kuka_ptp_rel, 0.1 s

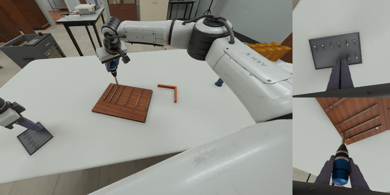R joints 98 10 -98 63 -99 61 -143, 685 -7 162, 50 18 -85, -34 94 0, 37. L joints 60 57 -57 81 73 -94 -33, 504 411 27, 0 0 -100, 79 61 0, 2. Torso joints 288. Base. Head -20 50. Camera 142 -26 492, 60 -22 -77, -34 -94 0

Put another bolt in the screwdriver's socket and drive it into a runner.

R: GRIP(27.4)
L: GRIP(0.0)
